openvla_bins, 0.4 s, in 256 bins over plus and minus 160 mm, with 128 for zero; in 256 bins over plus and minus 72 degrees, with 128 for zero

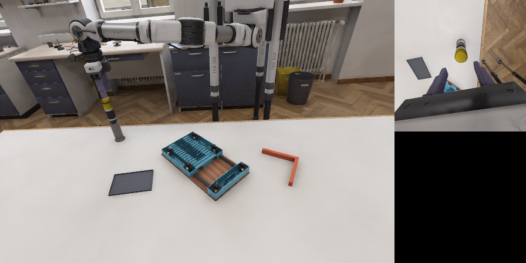R -366 -163 839, 9 81 58, -13 -56 82, 60. Base. Camera 573, -8 -81 -58

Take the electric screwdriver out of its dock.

115 128 132 129 125 126 140 128 128 128
